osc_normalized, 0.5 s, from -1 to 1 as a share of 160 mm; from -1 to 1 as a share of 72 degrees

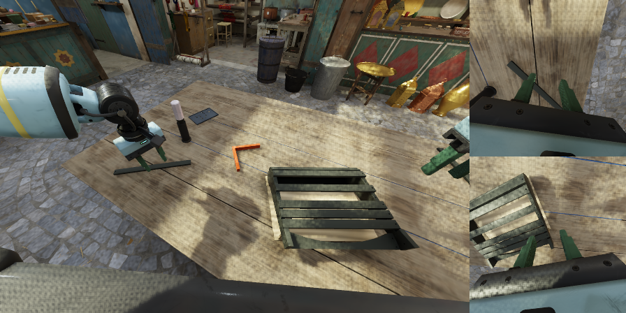R 433 -440 257, 0 0 -100, -9 -100 0, 46. L 496 284 144, 1 -1 -100, -77 64 -2, 46. Base. Head 4 49. Camera 196 6 536, 66 5 -75, 7 -100 0

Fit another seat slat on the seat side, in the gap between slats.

[0.000, 0.000, 0.000, 0.000, 0.000, 0.000, 0.17, 0.174, 0.679, 0.001, 0.000, 0.006, 0.420, 0.17, 0.000, 0.000, 0.000, 0.000, 0.000]
